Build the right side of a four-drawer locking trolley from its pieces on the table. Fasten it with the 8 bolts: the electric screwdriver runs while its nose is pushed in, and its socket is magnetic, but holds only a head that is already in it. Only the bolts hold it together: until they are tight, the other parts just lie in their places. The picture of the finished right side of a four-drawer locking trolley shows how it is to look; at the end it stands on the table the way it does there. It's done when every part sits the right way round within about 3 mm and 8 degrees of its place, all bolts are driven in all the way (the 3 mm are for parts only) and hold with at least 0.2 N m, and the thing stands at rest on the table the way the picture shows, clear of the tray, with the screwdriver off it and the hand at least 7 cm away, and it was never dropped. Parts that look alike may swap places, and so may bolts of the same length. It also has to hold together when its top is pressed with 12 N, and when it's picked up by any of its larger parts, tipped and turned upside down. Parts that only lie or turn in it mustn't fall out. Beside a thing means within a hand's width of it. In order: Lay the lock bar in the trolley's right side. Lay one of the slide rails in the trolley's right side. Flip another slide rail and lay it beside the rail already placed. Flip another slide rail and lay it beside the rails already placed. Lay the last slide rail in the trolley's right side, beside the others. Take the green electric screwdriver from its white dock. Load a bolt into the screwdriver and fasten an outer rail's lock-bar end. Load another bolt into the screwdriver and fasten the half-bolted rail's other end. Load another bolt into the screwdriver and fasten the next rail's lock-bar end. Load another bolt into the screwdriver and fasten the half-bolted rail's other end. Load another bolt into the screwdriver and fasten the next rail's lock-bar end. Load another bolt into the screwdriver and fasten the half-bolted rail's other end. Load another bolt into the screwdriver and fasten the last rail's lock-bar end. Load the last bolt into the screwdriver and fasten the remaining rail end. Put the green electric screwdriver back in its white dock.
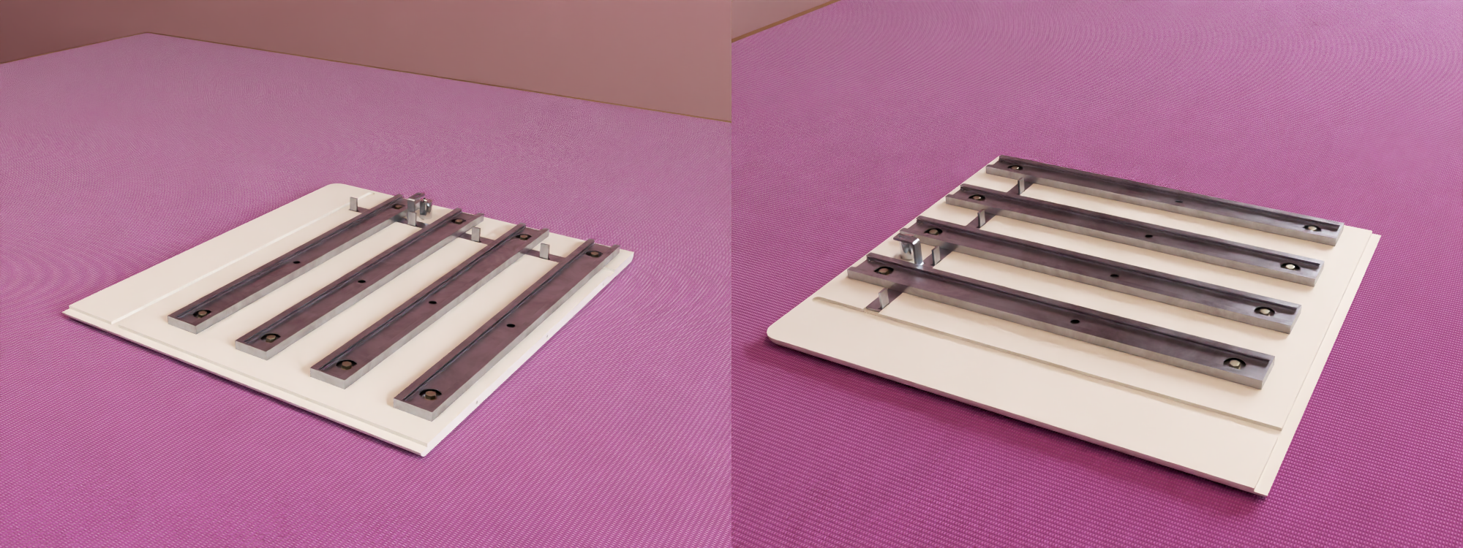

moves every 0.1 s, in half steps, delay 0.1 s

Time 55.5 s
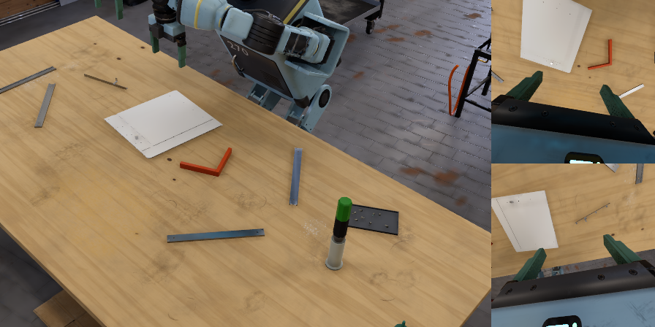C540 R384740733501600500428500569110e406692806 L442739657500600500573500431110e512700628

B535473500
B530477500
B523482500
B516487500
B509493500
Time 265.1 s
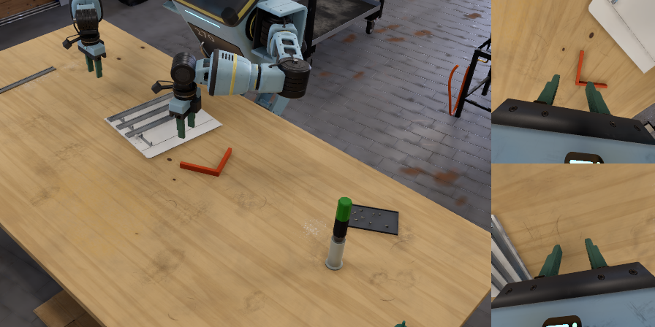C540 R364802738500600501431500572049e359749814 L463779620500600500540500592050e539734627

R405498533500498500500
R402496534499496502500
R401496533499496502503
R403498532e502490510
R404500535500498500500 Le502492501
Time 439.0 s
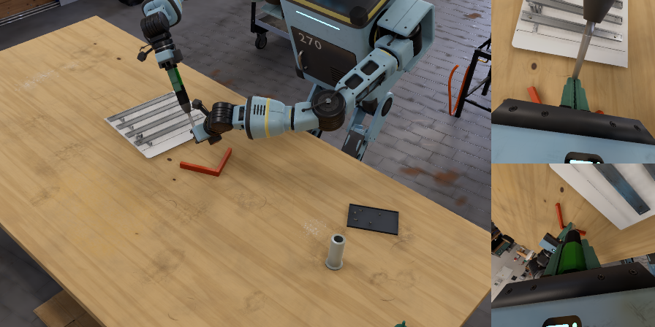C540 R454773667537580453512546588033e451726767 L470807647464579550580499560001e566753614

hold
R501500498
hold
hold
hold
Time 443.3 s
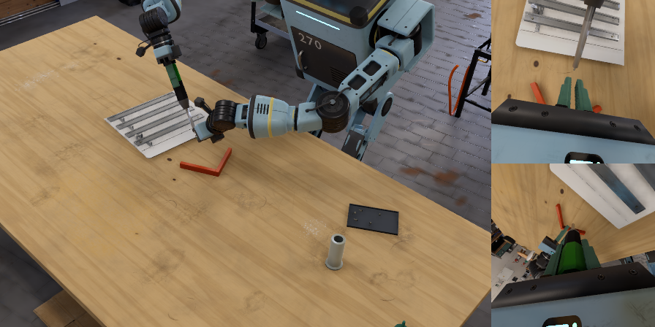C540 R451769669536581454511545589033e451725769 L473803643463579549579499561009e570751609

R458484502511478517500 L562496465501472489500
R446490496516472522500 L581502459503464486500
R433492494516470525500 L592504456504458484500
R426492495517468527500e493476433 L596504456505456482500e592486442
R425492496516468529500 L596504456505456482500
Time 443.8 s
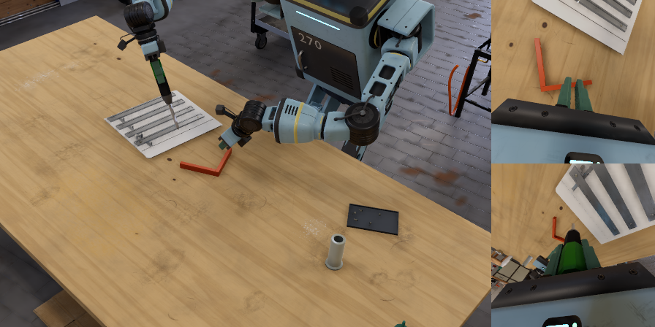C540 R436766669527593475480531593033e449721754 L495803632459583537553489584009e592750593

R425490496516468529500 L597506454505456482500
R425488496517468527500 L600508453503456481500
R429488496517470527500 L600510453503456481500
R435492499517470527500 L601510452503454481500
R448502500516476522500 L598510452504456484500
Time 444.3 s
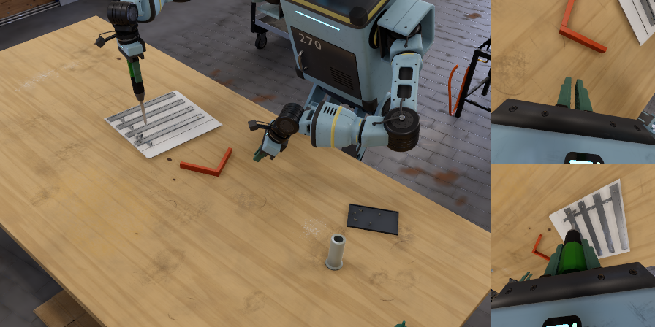C540 R417764668507600495449508585033e450716738 L522805619460589523512481597009e617747585

R462512498509482516500 L601508452502456483500e588480492
R477528497504490509500 L601508452503456481500
R487540500 L601504452503456481500
R496544500 L601508454505456482500
R500534500 L599504455504454484500
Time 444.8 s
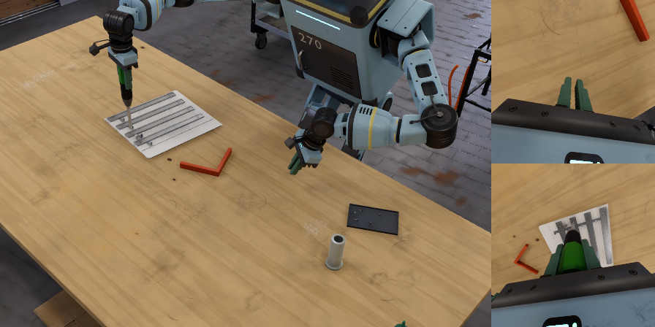C540 R411773668500600500441500581033e451719734 L549807606468594510468479592009e641742585

R502518501 L597504454502456483500
R499508502 L600502453503456481500e572466513
L600502456503456481500
L600504456502456483500
L603506455502456483500
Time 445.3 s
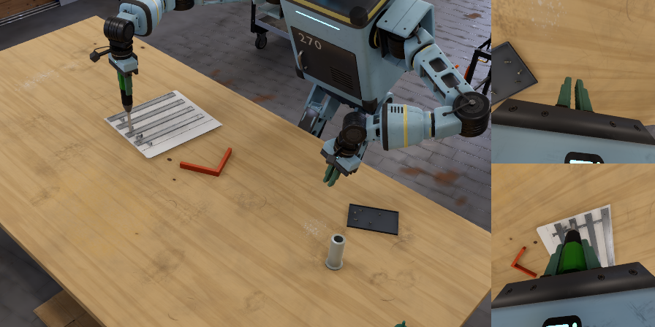C540 R410776668500600500441500581033e451720734 L576808594481598502430485570009e661734590

L601506454505456482500
L599506455505456482500
L595508458502456483500
L587508465501460485500
L575510470503466486500
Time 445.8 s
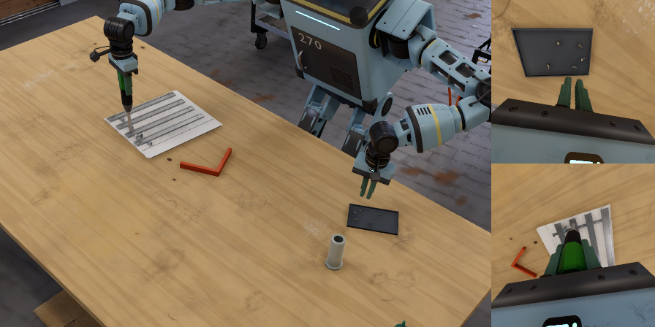C540 R411776668500600500441500581033e451720734 L602810583496600500407496536009e675727598

L552518478503478490500
L531526485501488494500
L513530493499494497500
L504530497
L502522501
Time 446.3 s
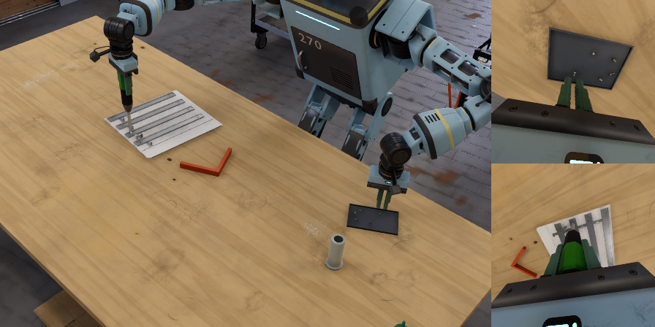C540 R411776668500600500441500581033e451720734 L610816580501600501403501525009e676727598

L500512500
hold
hold
hold
L500500500
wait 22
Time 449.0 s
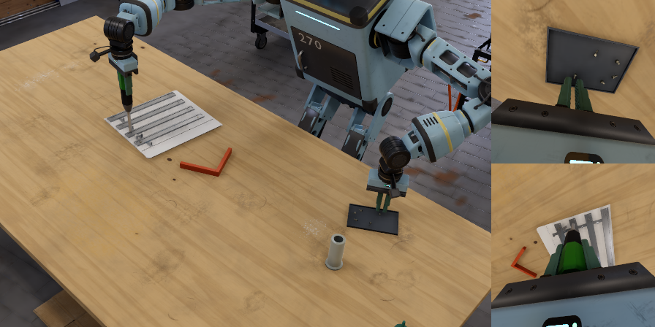C540 R411776668500600500441500581033e451720734 L610818580501600501403500525009e676728598

hold
hold
hold
hold
hold
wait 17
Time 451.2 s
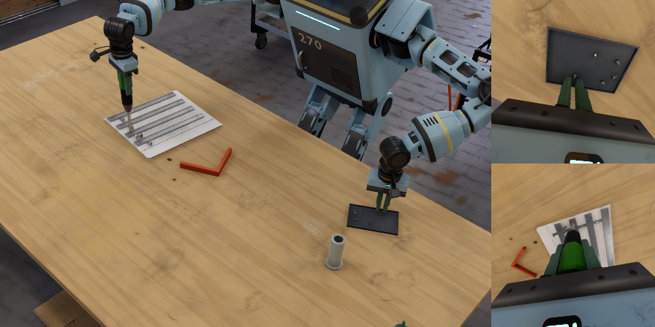C540 R411776668500600500441500581033e451720734 L610818580501600501403500525009e676728598

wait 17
R502498501
R502502501 L499504502500496500500
R501506503 L496506503500492500500
R501506503 L498508504500492500500
R501504503 L499508502
R502502501 L500510500500498500500
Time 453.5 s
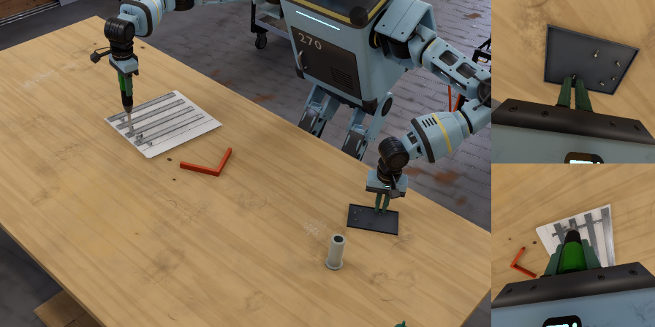C540 R411777668500600500441500581033e450721735 L609819580501600501402501520009e675729598

R502502501e500494500 L500510500
L500510500
R500498500 L500508500
hold
R500500500
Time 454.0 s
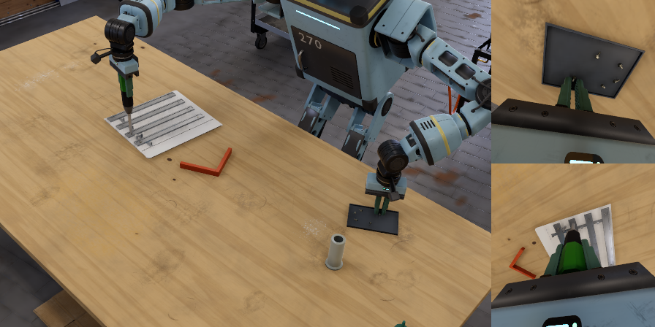C540 R411778669500600500441500581033e451721735 L609821580501600500402500520009e674729597

R501500498
R500502500
hold
hold
R502498501502500501500
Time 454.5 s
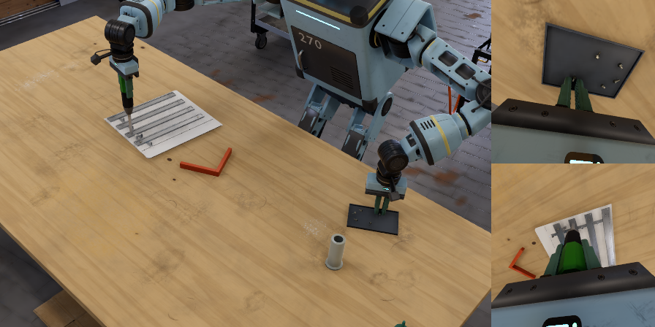C540 R411779669501600499441501581033e451721735 L609821580501600500402500520009e674729597

hold
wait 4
R500498500
hold
hold
hold
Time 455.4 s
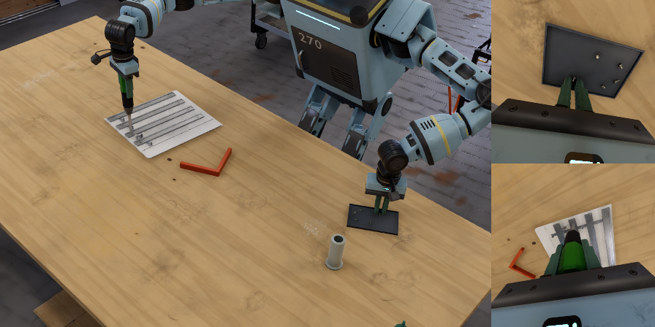C540 R411779669500600500441501581033e451721735 L609821580501600500402500520009e674729597

hold
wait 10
L500502500500500500491
hold
hold
hold
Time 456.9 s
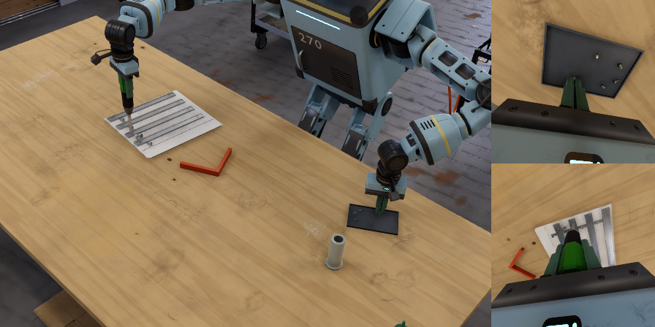C540 R411779669500600500441501581033e451721735 L609821580500600500402500520001e674729597

hold
R499502502 L502494501
R497504501 L500484500
R500508500 L498472499
R500510500 L493462501500502500500
R500510500 L473458508500512504500
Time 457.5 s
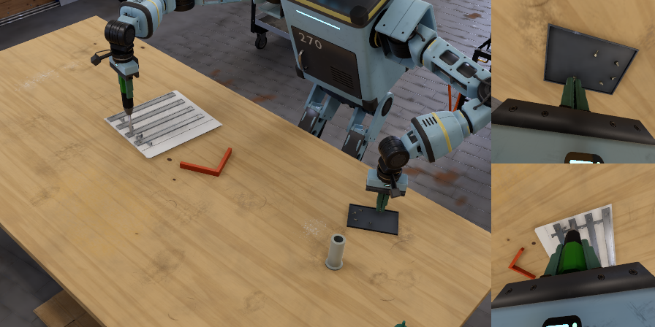C540 R411779668500600500441500581033e451721734 L608816580500600500402500520001e676727598

R501510503 L448456520500524509500
L425456535498536512500
R499508502 L409458542496542516500
R497508501 L403468546496544516500e458512473
L403480546498544517500
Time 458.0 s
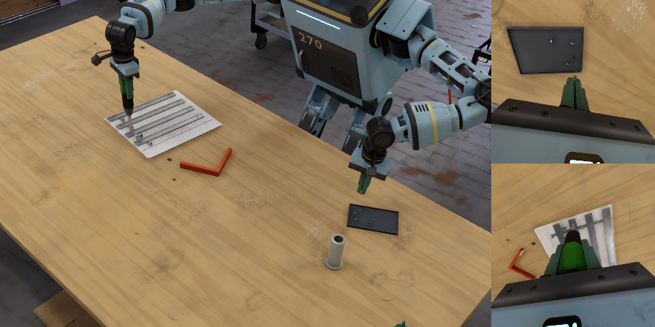C540 R411780669500600500441501581033e451721734 L589805589489599500414490551001e669729594

R498510499 L400492547498546517500
L398500550498546517500
L399502548495544518500
R499508502 L400504547495544518500e428528478
L400504547498544517500
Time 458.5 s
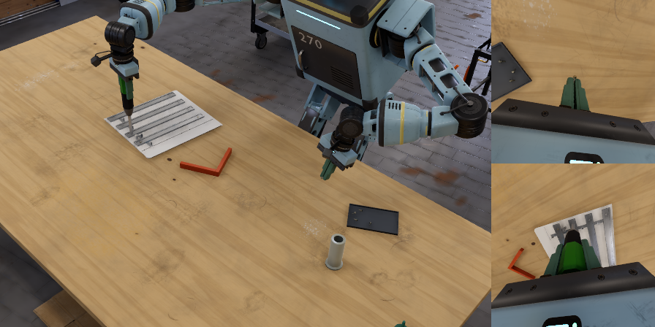C540 R411780668500600500441500581033e451722734 L562804602474596504445481581001e651737587

L401502545498544517500
R499508502 L401502545498542517500
R499510502 L403502546496542516500e418522493
L403500546496544516500
L401498545495544518500
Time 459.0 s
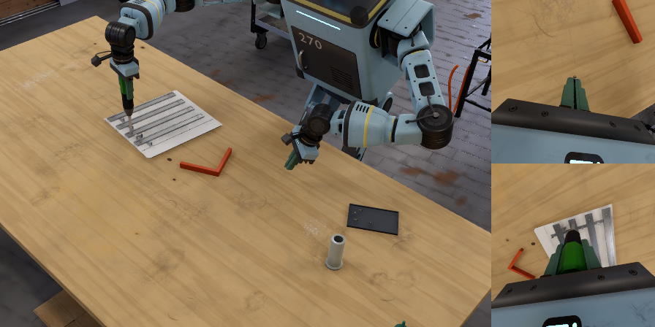C540 R411780668500600500441500581033e451722734 L536805614464592515485479597001e629744584

L400500547497544519500
R499510502 L400504547498544517500e412514512
L401504549498544517500
L401504549496542516500
R500510500 L401502549496542516500
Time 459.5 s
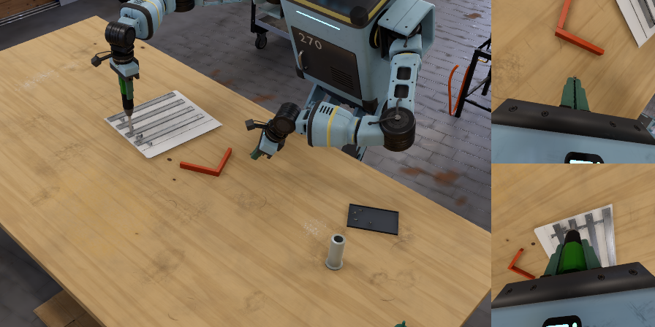C540 R411780668500600500441500581033e451722734 L509806627459587529528482594001e604749588

L404502549495544518500
R497510501 L407504548497544519500
L408506546498542517500
L408504546496542516500
R499510502 L413502544496540516500
